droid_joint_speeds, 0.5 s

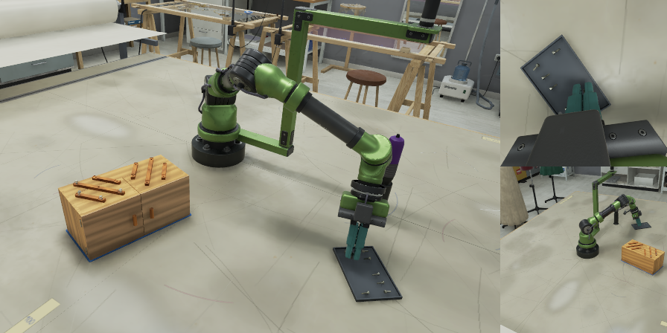R joints -44 60 51 78 -95 78 76, 230 514 796, 37 9 -93, 23 -97 0, 6. Camera 879 607 1348, -75 -42 -51, -52 85 6

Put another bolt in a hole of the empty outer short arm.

[0.35, 0.00, 0.24, 0.29, 0.04, -0.49, -0.93, 0.95]
